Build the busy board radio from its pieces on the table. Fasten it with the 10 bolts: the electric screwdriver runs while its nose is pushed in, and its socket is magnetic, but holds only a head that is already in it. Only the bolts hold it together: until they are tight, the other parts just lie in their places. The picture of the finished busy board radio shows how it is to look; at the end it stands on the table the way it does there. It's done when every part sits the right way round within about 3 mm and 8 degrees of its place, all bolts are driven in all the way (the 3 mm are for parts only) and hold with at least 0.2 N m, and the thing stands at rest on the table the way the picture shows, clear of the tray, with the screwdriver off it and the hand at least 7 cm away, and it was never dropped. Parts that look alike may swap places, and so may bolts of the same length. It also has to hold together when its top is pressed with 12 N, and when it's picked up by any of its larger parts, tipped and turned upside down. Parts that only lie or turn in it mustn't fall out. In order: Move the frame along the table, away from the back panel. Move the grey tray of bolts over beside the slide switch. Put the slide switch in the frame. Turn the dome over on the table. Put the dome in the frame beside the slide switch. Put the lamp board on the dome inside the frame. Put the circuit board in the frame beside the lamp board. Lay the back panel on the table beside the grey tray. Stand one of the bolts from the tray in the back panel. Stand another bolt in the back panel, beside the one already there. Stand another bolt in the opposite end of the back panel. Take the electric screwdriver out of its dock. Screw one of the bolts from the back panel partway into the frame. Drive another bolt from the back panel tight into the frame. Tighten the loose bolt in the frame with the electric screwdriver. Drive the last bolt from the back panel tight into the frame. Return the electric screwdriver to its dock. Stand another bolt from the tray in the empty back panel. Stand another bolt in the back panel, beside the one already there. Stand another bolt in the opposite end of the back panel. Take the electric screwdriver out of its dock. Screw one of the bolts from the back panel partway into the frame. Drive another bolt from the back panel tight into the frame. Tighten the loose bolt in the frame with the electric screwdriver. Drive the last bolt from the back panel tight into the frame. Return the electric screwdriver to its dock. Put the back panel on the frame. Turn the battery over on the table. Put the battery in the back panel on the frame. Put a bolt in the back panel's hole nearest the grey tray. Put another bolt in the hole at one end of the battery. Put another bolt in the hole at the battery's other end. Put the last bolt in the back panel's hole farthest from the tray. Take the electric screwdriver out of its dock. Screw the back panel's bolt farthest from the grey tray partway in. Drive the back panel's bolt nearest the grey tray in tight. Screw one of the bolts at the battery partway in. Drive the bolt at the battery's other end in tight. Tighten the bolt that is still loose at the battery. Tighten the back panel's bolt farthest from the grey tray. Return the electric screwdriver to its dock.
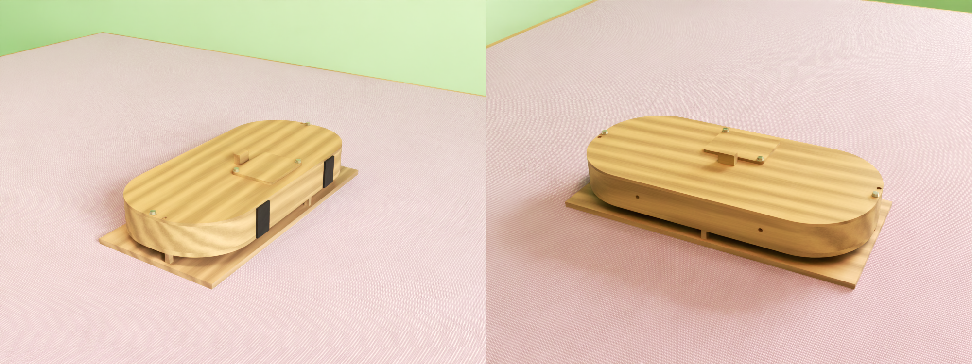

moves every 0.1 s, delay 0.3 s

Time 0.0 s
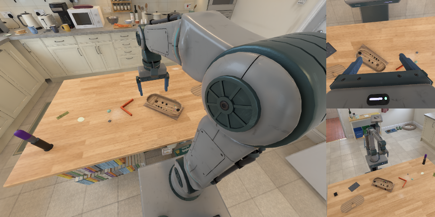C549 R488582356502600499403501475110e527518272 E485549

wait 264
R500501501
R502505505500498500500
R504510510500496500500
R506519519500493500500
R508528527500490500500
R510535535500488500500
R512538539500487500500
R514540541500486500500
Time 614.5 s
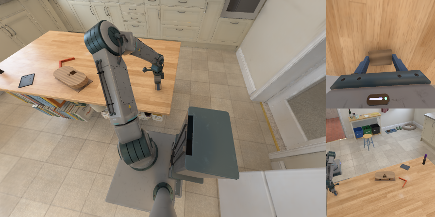C559 R495654400498600499502501600067e452545340 E420558

R504490500500532500500
R505490500500532500500
R504490499500532500500
R505490500500532500500
R504490500500532500500
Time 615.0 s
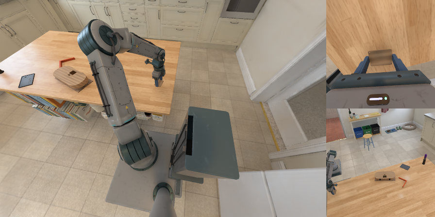C559 R496646398498600500545501589067e449545339 E420558

R504491500500532500500
R504491500500532500500
R504490499500532500500
R505490500500532500500
R505491500500532500500
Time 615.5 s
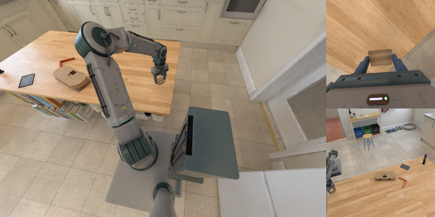C559 R496641396498600501589501545067e444548339 E420558

R504491500500532500500
R504490499500532500500
R504490499500531500500e491508503
R504491500500527500500
R503493500500522500500
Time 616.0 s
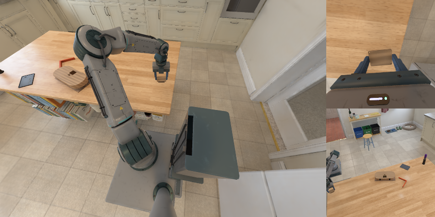C559 R496636396499600502599501489067e440550340 E420558

R503496500499516500500
R502497500500510500500
R500499500500505500500
R500499499500502500500
hold
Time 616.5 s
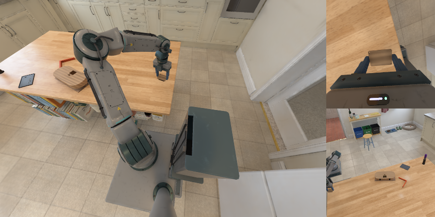C559 R496633397500600503588501452067e438553341 E420558

hold
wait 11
B503500500
B509500500
R499500500 B515500500
B522500500
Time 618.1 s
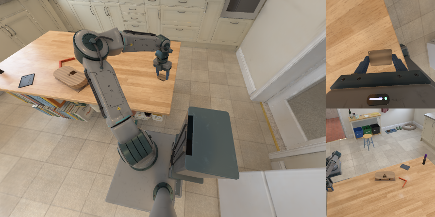C559 R496632397500600502585501448067e438553341 E420558

B528500501
B534500501
B540500501
R499500500 B546500501
B551500501
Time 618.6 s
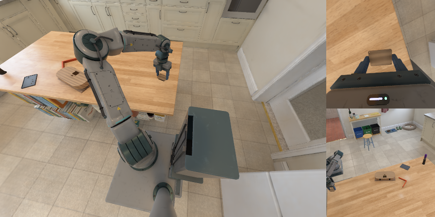C559 R496632397500600502585501448067e436553342 E420558

R500500500 B555500500
B560500500
B564500500
B568500501
B570500501
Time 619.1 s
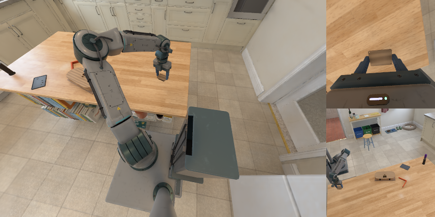C559 R496632397500600502585501448067e434553342 E420558

R499499500 B573500501
B575500500
R500500500 B577500500
B577500500
B578500501
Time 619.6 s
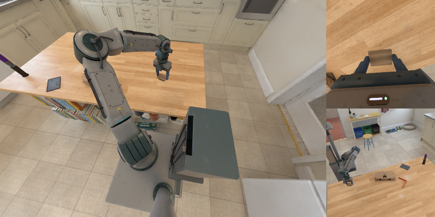C559 R496632397500600502585501448067e437553341 E420558

B578500501
R499499500 B577500501
B575500500
R501500499 B574500500
B572500500
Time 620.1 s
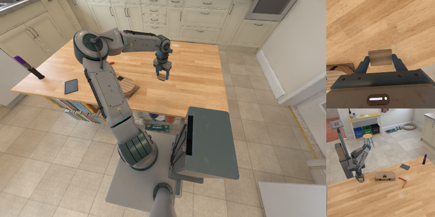C559 R496632397500600502585501448067e438553341 E420558

R500500500 B569500501
B565500501
B561500501
B557500500
B552500500
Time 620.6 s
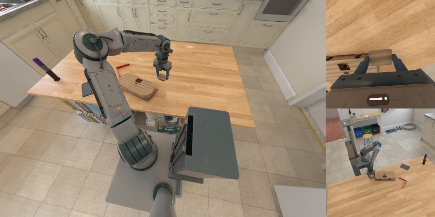C559 R496632397500600502585501448067e434553342 E420558

B547500500
B541500500
B536500500
B530500500
B524500500
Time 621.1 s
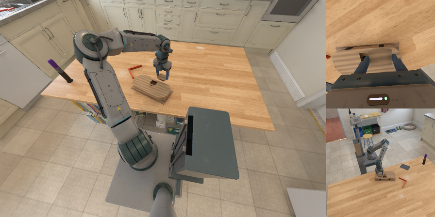C559 R496632397500600502585501448067e436553342 E420558

B517500500
B511500500
hold
hold
hold
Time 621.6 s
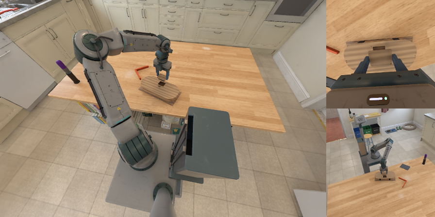C559 R496632397500600502585501448067e437553341 E420558

hold
hold
hold
hold
hold
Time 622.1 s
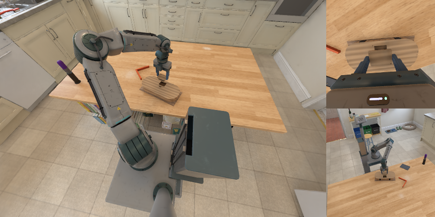C559 R496632397500600502585501448067e438553341 E420558

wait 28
R500503500
R499508499
R498514499
R497519499
R498518500
R498513500
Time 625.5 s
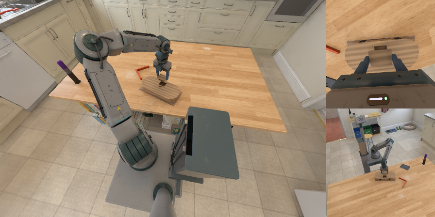C559 R496634396500600502585501448067e437553342 E420558

R499506500
hold
hold
hold
hold
